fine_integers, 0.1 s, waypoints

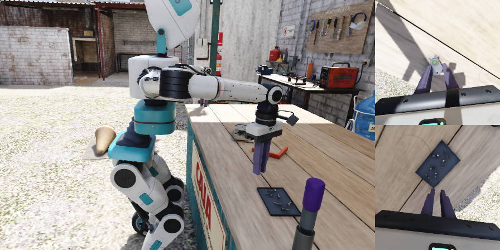R 432 -436 87, 0 0 -100, -82 -57 0, 17. L 334 665 44, -4 -5 -100, 70 -72 1, 31. Base. Camera 166 -1172 479, 2 95 -31, 100 -2 3
43232,-43576,8669,27849,-14532,19,1728,33407,66487,4425,28815,11703,-787,3089,0,0,0

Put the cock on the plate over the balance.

43222,-43574,8640,27854,-14533,17,1728,34640,61059,7864,28888,11574,-901,2094,0,4,2
